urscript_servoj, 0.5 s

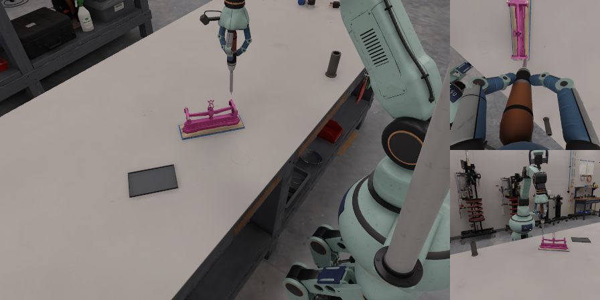R joints 14 30 72 6 71 52, 554 -118 268, -1 7 -100, 39 -92 -6, 22, tips 0 -25 144, 15 8 142, -14 7 142. Torso joints 253. Base. Camera -14 659 836, 42 -54 -73, -79 -61 -1
servoj([0.2389, 0.5228, 1.2561, 0.1042, 1.2319, 0.9023])
rq_move(215)
set_thumb([0.000, -0.025, 0.144])
set_index([0.015, 0.008, 0.142])
set_middle([-0.014, 0.007, 0.142])
set_torso([0.253])
set_base([0.000, 0.000, 0.0000])

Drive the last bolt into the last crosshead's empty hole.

servoj([0.2419, 0.5322, 1.2547, 0.1004, 1.2238, 0.8996])
rq_move(242)
set_thumb([0.000, 0.004, 0.127])
set_index([-0.004, -0.009, 0.127])
set_middle([0.006, -0.009, 0.127])
set_base([0.000, 0.000, 0.0001])
